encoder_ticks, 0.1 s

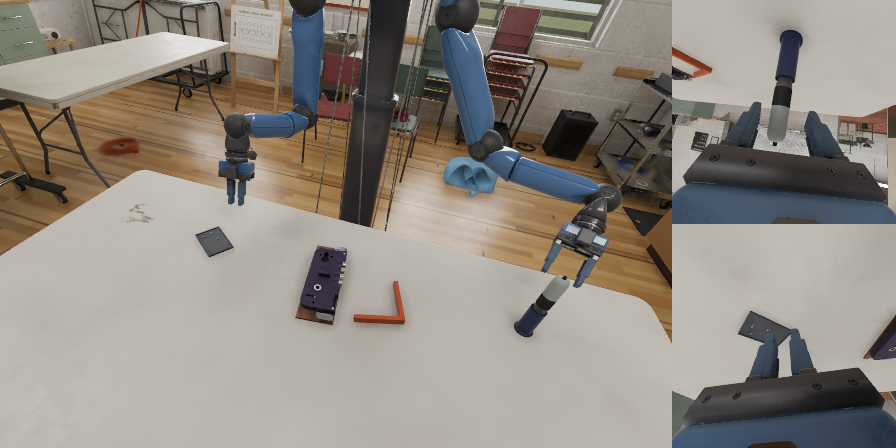R joints 16 -6 113 9 -89 -25, 456 -288 113, 33 6 -94, -18 98 0, 20. L joints 64 28 66 51 -88 -83, 475 621 172, 74 -27 -62, 34 94 0, 62. Torso joints 727. Base. Camera 1161 206 724, -75 -18 -64, -30 95 8
2231,1979,3334,2147,1036,1764,20,2773,2362,2802,2632,1051,1103,62,727,0,0,2048

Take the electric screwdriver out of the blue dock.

2231,1979,3333,2147,1036,1764,20,2764,2363,2790,2632,1065,1100,62,727,0,0,2048
